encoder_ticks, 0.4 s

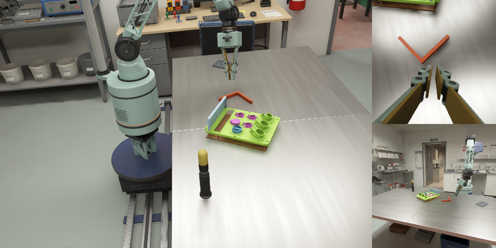R joints 54 30 128 -46 34 -22, 252 -539 851, -35 -20 -91, -18 97 -15, 10. Torso joints 6. Base. Camera -1257 -1310 1708, 66 49 -57, 55 -83 -9
2664,2385,3504,1525,2435,1802,10,6,0,0,2048

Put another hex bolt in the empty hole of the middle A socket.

2516,2414,3513,1446,2511,1892,10,6,0,0,2048
